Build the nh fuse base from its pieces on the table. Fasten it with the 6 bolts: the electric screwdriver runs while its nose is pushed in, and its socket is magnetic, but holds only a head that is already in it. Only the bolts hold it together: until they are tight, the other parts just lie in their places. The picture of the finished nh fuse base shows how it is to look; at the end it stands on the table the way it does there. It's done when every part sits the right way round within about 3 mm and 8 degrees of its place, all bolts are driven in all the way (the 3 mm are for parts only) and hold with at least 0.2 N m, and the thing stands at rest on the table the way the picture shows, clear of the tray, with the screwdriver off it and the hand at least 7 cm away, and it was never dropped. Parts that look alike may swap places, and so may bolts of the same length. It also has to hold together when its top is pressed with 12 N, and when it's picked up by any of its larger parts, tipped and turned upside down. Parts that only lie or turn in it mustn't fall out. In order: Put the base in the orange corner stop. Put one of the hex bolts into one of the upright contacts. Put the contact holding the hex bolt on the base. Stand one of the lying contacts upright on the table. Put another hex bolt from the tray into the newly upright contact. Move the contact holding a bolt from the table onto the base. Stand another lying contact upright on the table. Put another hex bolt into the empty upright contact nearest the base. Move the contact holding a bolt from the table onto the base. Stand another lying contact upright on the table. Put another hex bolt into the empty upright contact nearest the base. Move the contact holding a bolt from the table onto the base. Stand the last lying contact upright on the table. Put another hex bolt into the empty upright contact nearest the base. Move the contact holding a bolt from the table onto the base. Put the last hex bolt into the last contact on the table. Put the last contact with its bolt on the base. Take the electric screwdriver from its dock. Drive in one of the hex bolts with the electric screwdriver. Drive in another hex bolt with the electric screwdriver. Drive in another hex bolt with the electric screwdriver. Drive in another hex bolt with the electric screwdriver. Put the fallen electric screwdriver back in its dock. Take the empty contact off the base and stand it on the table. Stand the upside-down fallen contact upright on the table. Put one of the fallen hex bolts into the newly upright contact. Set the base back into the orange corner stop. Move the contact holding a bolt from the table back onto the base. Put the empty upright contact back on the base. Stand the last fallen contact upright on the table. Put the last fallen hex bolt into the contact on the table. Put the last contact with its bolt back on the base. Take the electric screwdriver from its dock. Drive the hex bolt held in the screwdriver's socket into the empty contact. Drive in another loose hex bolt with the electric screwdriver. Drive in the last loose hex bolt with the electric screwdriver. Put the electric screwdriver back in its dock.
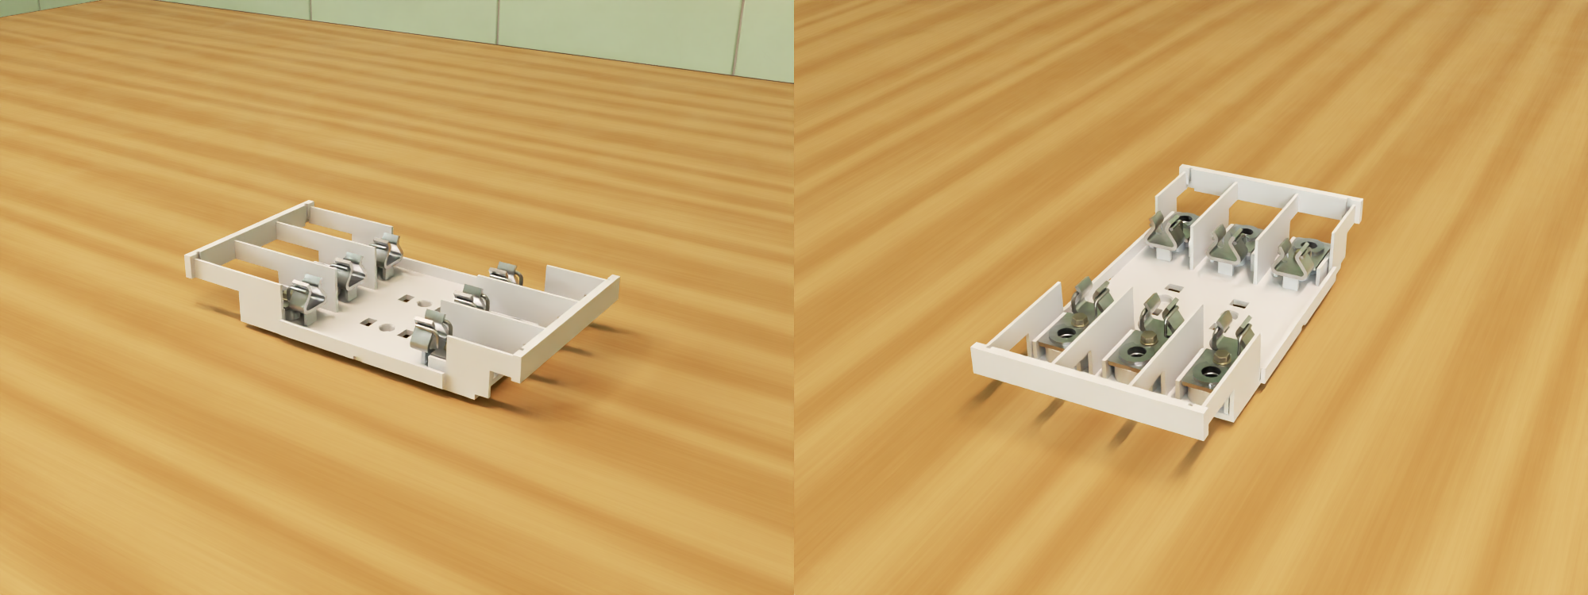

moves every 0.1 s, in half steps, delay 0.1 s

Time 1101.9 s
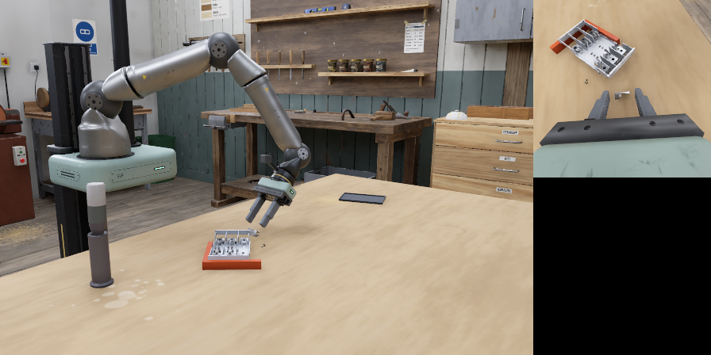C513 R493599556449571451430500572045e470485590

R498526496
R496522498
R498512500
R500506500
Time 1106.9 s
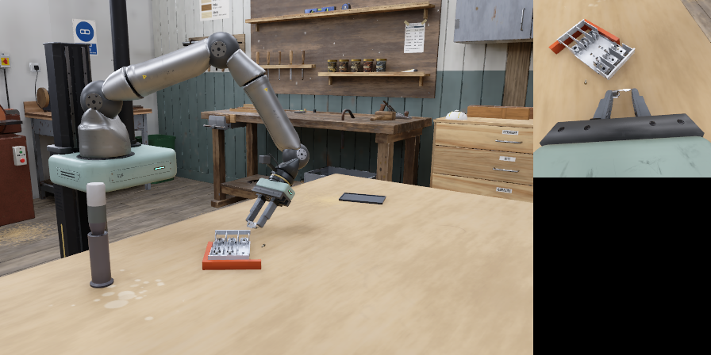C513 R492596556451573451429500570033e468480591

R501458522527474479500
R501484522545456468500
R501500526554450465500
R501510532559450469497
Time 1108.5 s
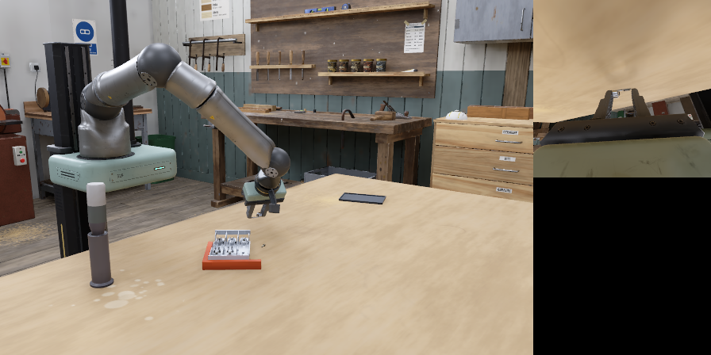C513 R492600579477576561407500464033e440495526

R500512498
R500508500
hold
hold
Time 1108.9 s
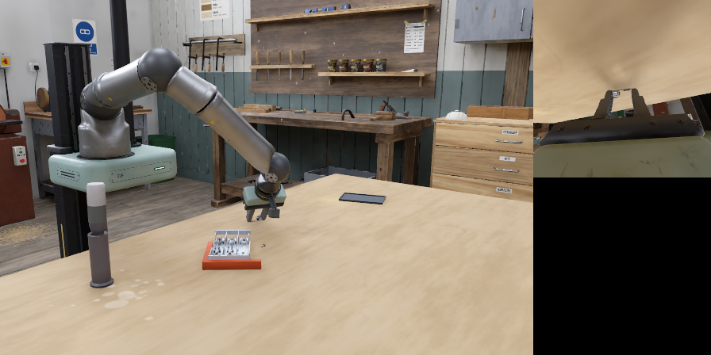C513 R492603578477576561407500464033e441498526

R500500500
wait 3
R500502500
R500504500
R502506500
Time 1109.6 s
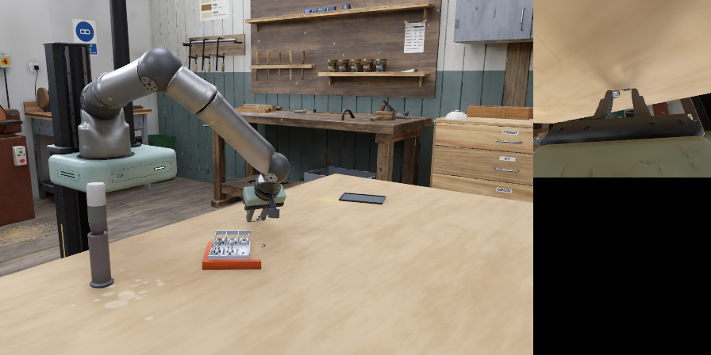C513 R492603578477576561407500464033e441498526

R502506500
R500504500
R500502500
R500502500
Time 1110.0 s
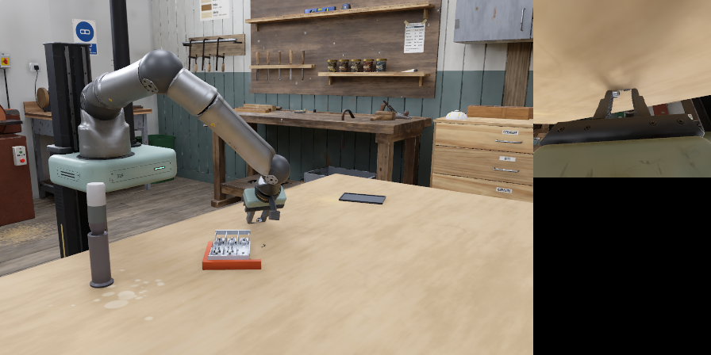C513 R492604578477576561407500464033e441499526

hold
hold
hold
hold
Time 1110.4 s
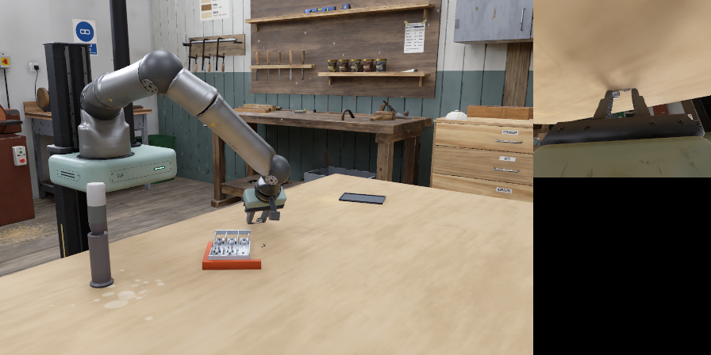C513 R492604578477576561407500464033e441499526

hold
hold
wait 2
R500500500500500500514
R500500500500500500509
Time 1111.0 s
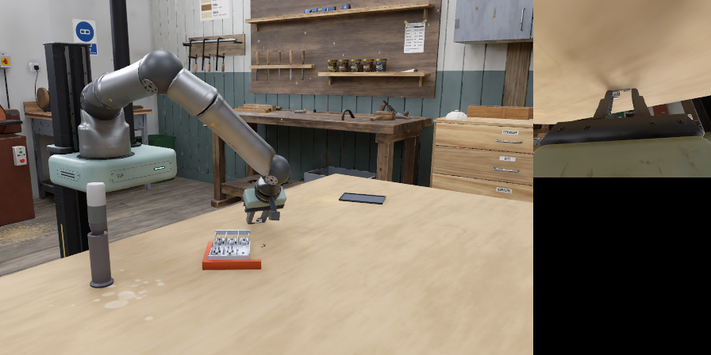C513 R492604578477576561407500464033e441499526

hold
hold
hold
hold
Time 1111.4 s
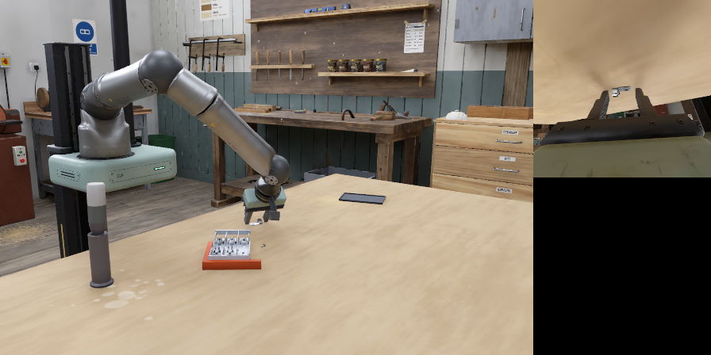C513 R492604578477576561407500464047e441499526

hold
hold
hold
hold
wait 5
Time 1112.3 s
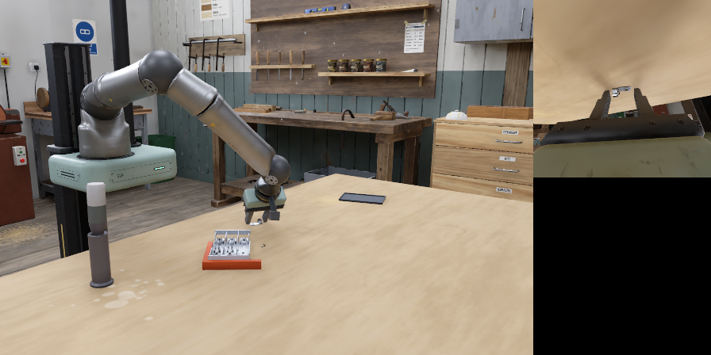C513 R492604578477576561407500464042e441499526

hold
hold
hold
hold
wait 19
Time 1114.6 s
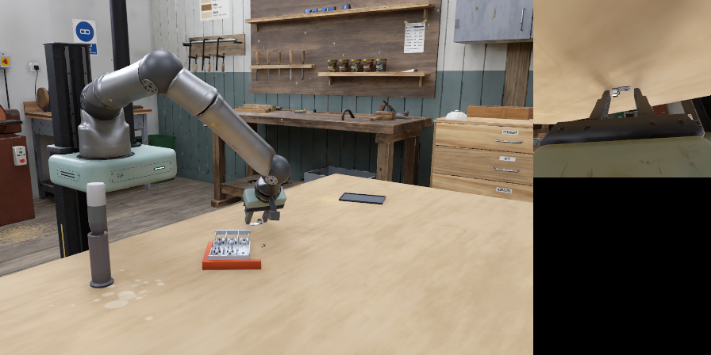C513 R492604578477576561407500464042e441499526

hold
hold
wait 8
R500484500
R502460500500500500497
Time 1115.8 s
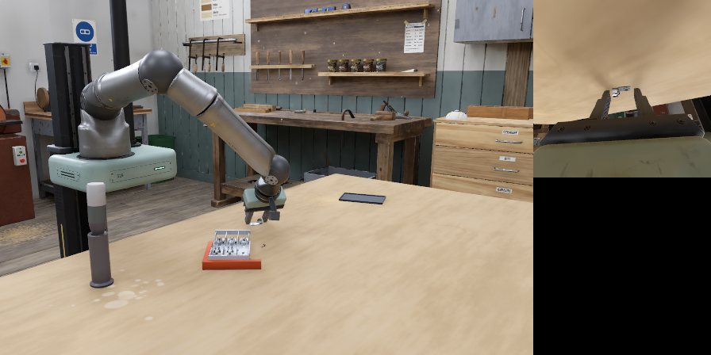C513 R492604578477576561407500464042e441499526

R504448490490506496500
R505448476476516493497
R506462462459524490500
R508486452443532489497
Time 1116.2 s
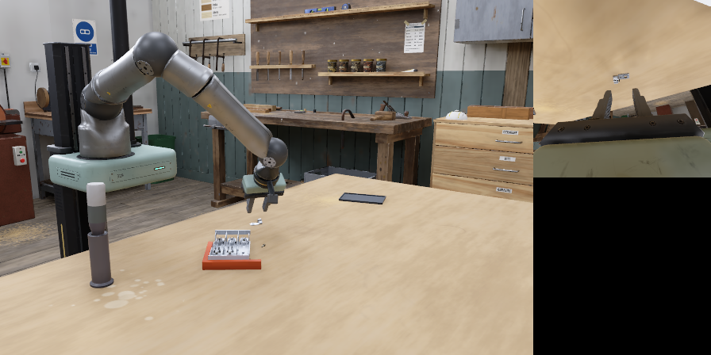C513 R493594576482582555405500469037e437486527

R508500448436536491500
R510502446434538493497
R512502445434538497500e555436648
R512500447434536503497e559470641
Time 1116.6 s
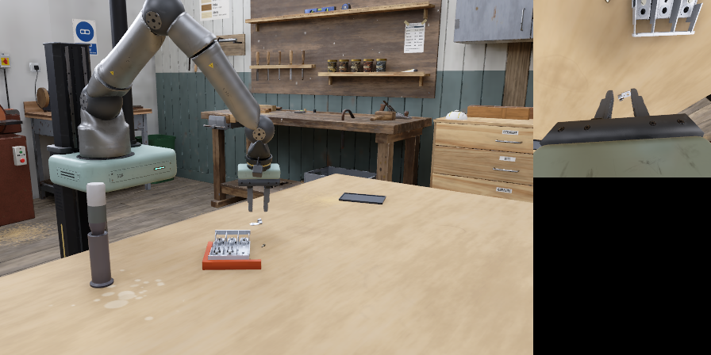C513 R495593563499600508400499500031e444460557

R510502446434536509500
R509502442435536513497
R511502441435536519500
R513502439433538523497
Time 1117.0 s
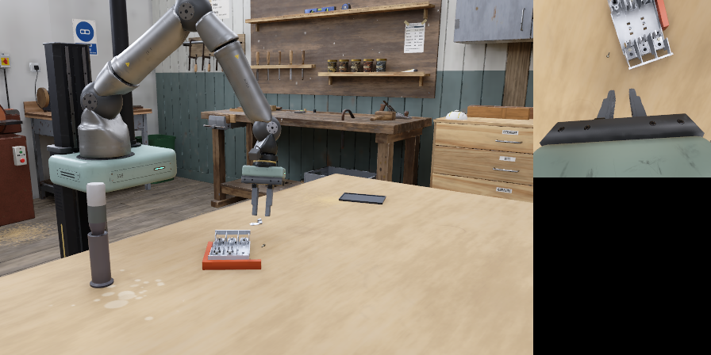C513 R497593552491594468403499525025e455462578

R511504441435538527500
R508504446439536533497
R504510454449532530500
R502520466465522524497
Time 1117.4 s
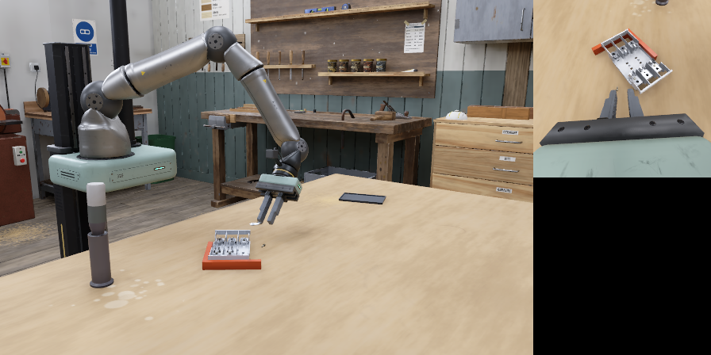C513 R499594539460566436415499552019e469484592

R501524480479512517500
R502524492490506508497
R500520500
R500514500
